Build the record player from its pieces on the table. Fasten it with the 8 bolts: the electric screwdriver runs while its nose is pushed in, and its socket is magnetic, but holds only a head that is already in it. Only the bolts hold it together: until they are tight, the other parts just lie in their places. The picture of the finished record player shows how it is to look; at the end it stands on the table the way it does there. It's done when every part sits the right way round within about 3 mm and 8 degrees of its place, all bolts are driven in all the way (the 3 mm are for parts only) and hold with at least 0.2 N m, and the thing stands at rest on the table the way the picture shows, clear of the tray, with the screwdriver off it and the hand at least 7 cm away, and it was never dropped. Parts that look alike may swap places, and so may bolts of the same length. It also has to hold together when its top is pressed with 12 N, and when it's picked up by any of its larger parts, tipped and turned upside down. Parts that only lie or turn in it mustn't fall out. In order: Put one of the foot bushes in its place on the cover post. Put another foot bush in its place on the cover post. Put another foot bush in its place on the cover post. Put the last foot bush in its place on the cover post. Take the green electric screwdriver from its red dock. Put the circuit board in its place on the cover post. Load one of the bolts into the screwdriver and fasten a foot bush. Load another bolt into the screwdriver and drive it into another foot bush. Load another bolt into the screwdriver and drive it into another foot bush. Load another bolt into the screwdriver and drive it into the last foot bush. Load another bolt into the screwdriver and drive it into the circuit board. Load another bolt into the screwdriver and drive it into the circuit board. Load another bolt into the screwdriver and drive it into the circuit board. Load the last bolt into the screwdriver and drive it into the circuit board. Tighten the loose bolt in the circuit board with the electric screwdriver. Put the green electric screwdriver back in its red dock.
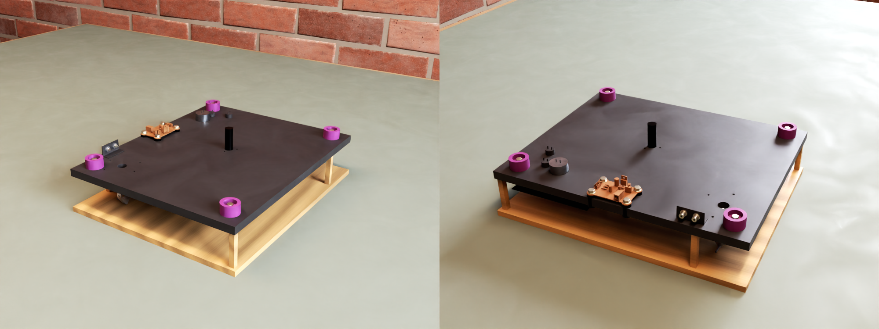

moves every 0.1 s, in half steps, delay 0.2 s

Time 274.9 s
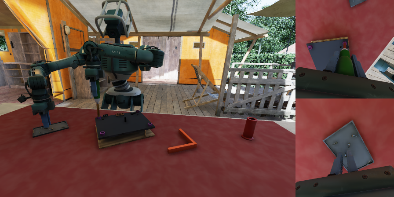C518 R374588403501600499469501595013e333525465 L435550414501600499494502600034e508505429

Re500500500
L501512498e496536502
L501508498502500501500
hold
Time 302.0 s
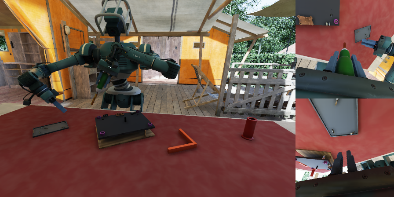C518 R386577418550585517433526569012e326529476 L440543434459591491412458479034e533518438

R471516453462432518500 L613488499508500469500
R469516452466430519500 L617488500508500469500
R469516452470426521500e526484464 L619490501508500469500
R470516454474424521500 L612492501508500469500e553464539
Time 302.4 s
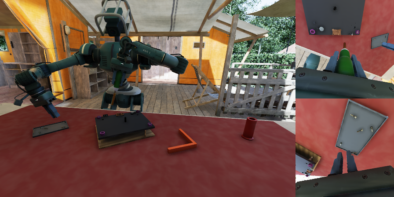C518 R380580408532594512407529520012e331528470 L463540434479598496405479477034e545513444

R470516454478424524500 L597502501506500473500e548464540
R470516454478426524500e525488473 L578512501504500479500
R471514457480432520500 L546524503503500488500e522500521
R473518464484442518500 L516524501
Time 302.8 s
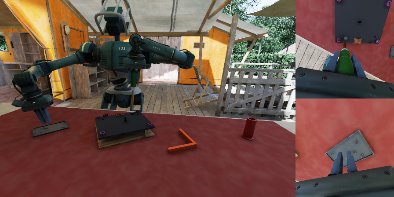C518 R374583398511599506407512464012e337523463 L483541434497600500403497477034e554508452

R483516475490462512500 L501508498501500498500
R492522487494482506500
R498518496
hold
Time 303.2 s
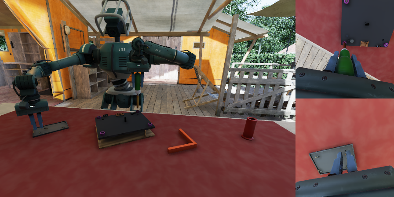C518 R370588393501600500421501438012e339525461 L485544434500600501403500477034e555508453

R502500501500500500500
hold
hold
hold
hold
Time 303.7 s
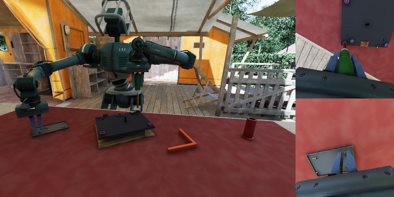C518 R370588393501600500422500438012e339525461 L485544434500600501403500477034e555508453

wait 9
L499500502
L500502504
L498504506
L500506507
L500508504
L499508502
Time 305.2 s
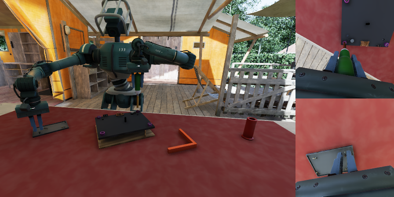C518 R370588393501600500422500438012e339525461 L485545435500600501403500477034e556509453

L499506502
L499504502
L500504500
L500504500
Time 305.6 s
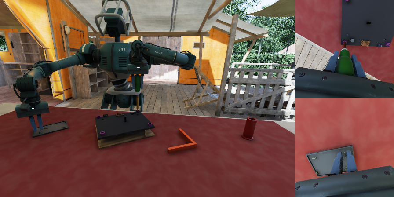C518 R370588393501600500422500438012e339525461 L485547435500600501403500477034e556509453

L501504498
L501504498
L500498500
L500498500
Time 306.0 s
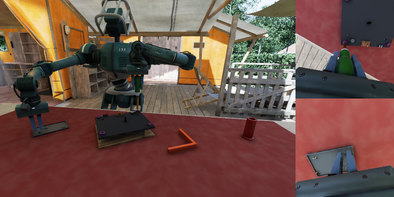C518 R370588393501600500422500438012e339525461 L485547435500600501403500477034e556510454

hold
hold
hold
hold
hold
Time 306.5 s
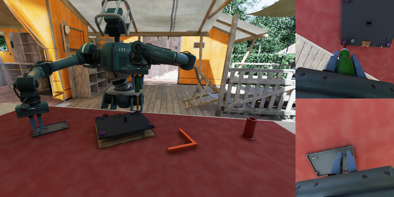C518 R370588393501600500422500438012e339525461 L485547435500600501403500477034e556510453

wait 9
L500500500
L500504500
L500506500
L499508502
L499508502
L500510500
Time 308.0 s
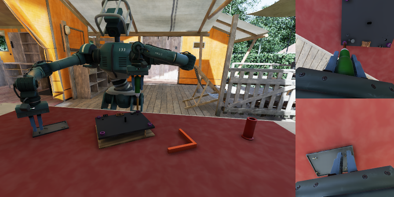C518 R370588393501600500422500438012e339525461 L485549435500600501403500477034e556510454

L501510498
hold
hold
L500506500
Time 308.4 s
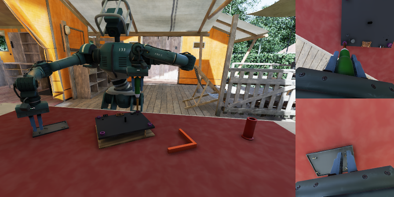C518 R370588393501600500422500438012e339525461 L485550435500600501403500477034e556511454

hold
L500508500
hold
hold
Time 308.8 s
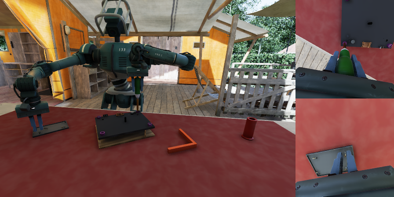C518 R370588393501600500422500438012e339525461 L485550435500600501403500477034e556511454

hold
hold
hold
L500508500
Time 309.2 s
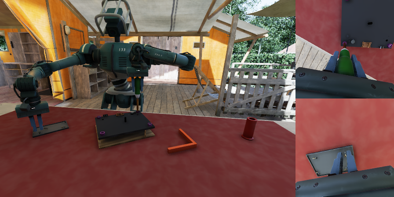C518 R370588393501600500422500438012e339525461 L485550435500600501403500477034e556511454

hold
hold
hold
hold
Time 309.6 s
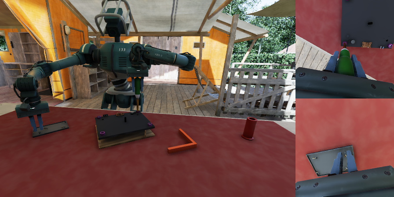C518 R370588393501600500422500438012e339525461 L485550435500600501403500477034e556511454

hold
hold
hold
hold
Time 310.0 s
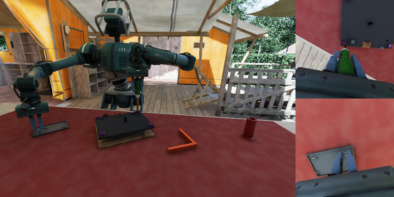C518 R370588393501600500422500438012e339525461 L485550435500600501403500477034e556511454

hold
Le489554498
L500508500
hold
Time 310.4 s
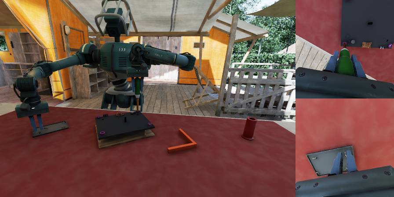C518 R370588393501600500422500438012e339525461 L485550435500600501403500477034e555514453

hold
hold
hold
hold
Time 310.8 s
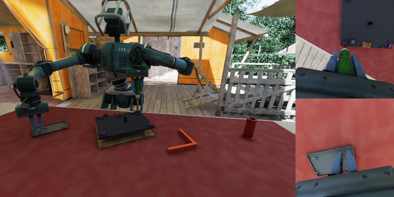C518 R370588393501600500422500438012e339525461 L485551435500600501403500477034e554518453

L500508500
hold
hold
hold
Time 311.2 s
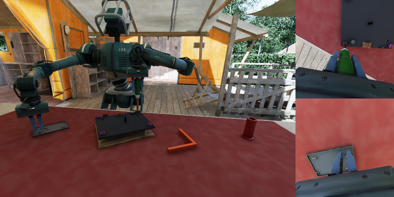C518 R370588393501600500422500438012e339525461 L485551435500600501403500477034e554518453

hold
L500508500
hold
hold
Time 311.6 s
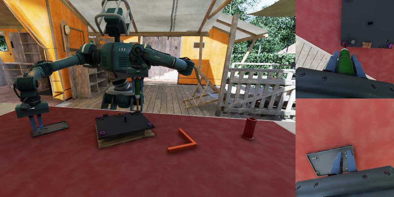C518 R370588393501600500422500438012e339525461 L485551435500600501403500477034e554518453

hold
hold
L500508500
hold
